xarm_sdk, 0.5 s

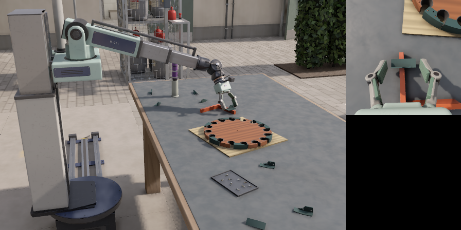R 795 -197 35, 23 -55 -81, -92 -40 1, 72. Base. Camera 107 -1971 728, 20 91 -37, 98 -21 -1
arm.set_servo_cartesian([794.9, -196.6, 35.0, 179.3, -36.4, -66.1])
arm.set_gripper_position(639)
base.move(0.0, 0.0, 0.0)

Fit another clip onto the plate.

arm.set_servo_cartesian([794.1, -194.4, 33.7, 179.2, -49.9, -66.1])
